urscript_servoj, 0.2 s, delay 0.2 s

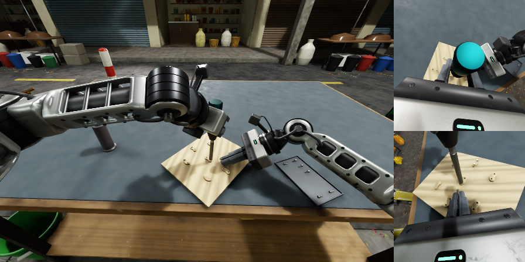R joints 45 43 -48 100 -77 65 -54, 443 -69 22, 0 82 -57, 100 0 0, 2. L joints 87 27 -78 119 -125 76 -122, 457 -28 140, 58 -41 -70, -57 -82 0, 35. Torso joints 250. Base. Camera 126 4 377, 80 4 -60, 5 -100 0
servoj([0.7927, 0.7550, -0.8411, 1.7427, -1.3457, 1.1389, -0.9381]) # right
rq_move(249) # right
servoj([1.5099, 0.4708, -1.3560, 2.0704, -2.1890, 1.3186, -2.1325]) # left
rq_move(175) # left
set_torso([0.250])
set_base([0.000, 0.000, 0.0000])

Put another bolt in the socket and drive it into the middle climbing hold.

servoj([0.7887, 0.7550, -0.8447, 1.7378, -1.3487, 1.1393, -0.9429]) # right
rq_move(242) # right
servoj([1.5160, 0.4716, -1.3492, 2.0667, -2.1718, 1.3194, -2.1381]) # left
rq_move(255) # left
